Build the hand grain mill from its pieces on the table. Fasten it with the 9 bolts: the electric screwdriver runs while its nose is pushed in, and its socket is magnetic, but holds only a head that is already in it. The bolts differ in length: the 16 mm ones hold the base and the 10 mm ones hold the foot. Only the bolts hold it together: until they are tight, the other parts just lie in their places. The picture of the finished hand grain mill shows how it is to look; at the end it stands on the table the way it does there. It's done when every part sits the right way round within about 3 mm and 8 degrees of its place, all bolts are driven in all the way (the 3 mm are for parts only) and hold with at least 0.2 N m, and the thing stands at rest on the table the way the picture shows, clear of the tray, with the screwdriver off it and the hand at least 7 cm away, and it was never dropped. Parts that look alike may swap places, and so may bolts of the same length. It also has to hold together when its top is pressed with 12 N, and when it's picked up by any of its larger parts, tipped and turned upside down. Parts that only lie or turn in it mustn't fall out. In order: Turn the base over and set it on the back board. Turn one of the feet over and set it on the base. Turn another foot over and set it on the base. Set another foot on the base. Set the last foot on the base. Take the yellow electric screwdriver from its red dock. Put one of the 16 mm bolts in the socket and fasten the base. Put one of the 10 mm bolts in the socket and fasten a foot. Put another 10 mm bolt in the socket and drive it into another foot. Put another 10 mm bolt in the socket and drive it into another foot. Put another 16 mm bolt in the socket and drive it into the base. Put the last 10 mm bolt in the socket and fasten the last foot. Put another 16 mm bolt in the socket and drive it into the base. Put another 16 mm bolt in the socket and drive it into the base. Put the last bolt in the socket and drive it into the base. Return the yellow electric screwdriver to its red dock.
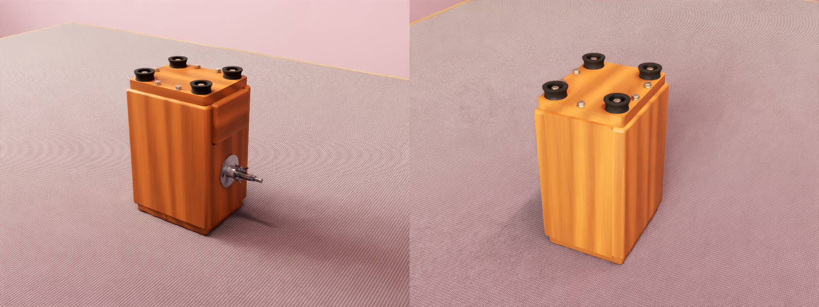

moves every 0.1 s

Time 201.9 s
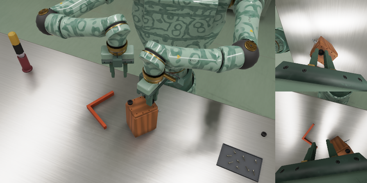C551 R483689424501600498600499502034e421651457 L513690395499600500437500422019e583646407

L502501499
L504502498
L505505497
L504508497
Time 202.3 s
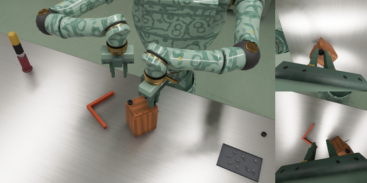C551 R483688424501600498600499502034e421651457 L514692394499600500437500422019e584647407

L503509498
L502508500
L501506501
L500504501
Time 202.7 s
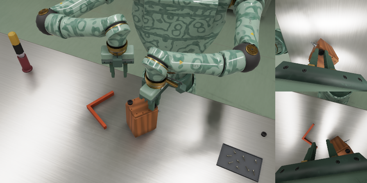C551 R483688424501600498600499502034e421651457 L515695394499600500437500422019e585650407

L500503500
L500502500
hold
hold
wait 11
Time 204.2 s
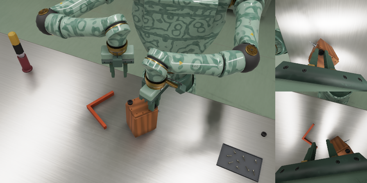C551 R483688424501600498600499502034e421651457 L515696394499600500437500422019e585650407

hold
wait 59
L500501501500500500515
hold
hold
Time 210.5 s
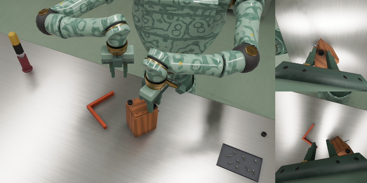C551 R483688424501600498600499502034e421651457 L515696394499600500437500422034e585650407

L500499500
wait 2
L500497501
L501492501
L502487500
